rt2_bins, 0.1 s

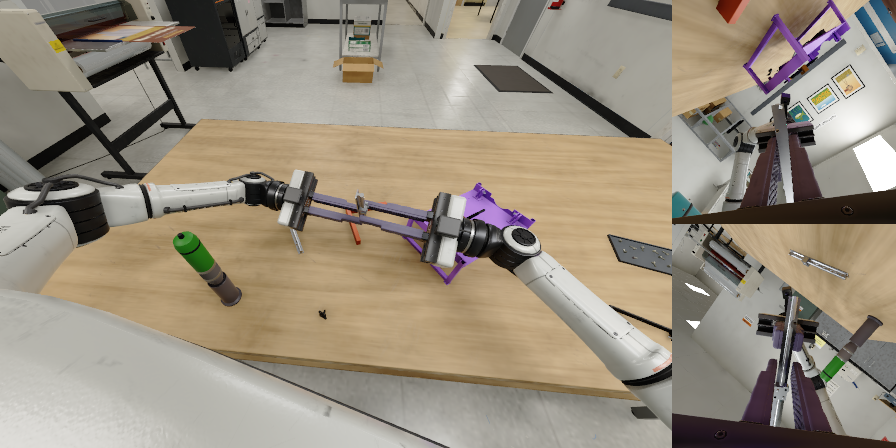R 461 64 203, 0 100 1, -87 0 -50, 19. L 480 85 170, 1 -100 0, 87 1 49, 14. Base. Head 18 50. Camera 143 24 538, 61 20 -76, 32 -95 0

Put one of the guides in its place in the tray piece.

0 128 128 128 128 128 128 255 128 128 128 128 128 128 255 128 128 128 128 128
